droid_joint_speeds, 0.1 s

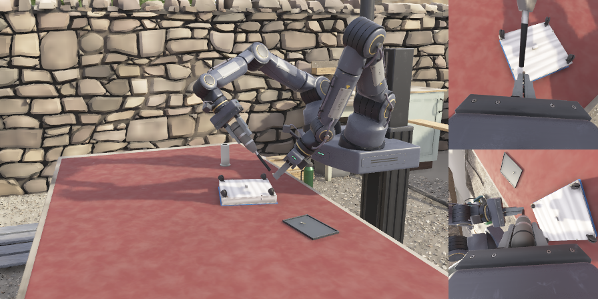R joints -17 67 11 50 9 88 -26, 502 94 228, -49 42 -76, 60 -46 -65, 36. L joints 29 38 11 136 -31 -23 145, 405 169 100, 51 -42 -75, -64 -77 0, 2. Torso joints 546. Base. Camera 980 1454 531, -28 -93 -24, -96 29 -2

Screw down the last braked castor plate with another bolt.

[0.00, 0.00, 0.00, 0.02, 0.00, -0.02, 0.00, 1.00, 0.00, 0.00, 0.00, 0.00, 0.00, 0.00, 0.00, 1.00, 0.000, 0.000, 0.000, 0.00]
